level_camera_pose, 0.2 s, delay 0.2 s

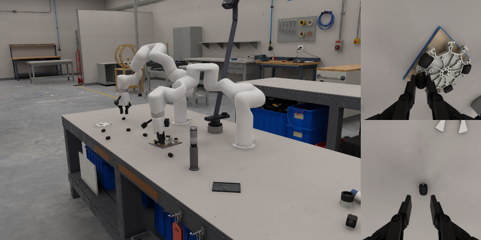R -454 512 2440, 0 100 0, -91 0 42, 38. L -119 528 1745, 8 96 26, 19 -27 94, 20. Camera 1344, -1 24 97, 100 2 0
R386628860500600500409500542038 L470632686508596526519473594020

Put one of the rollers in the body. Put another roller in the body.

L470634686507596526519473594000
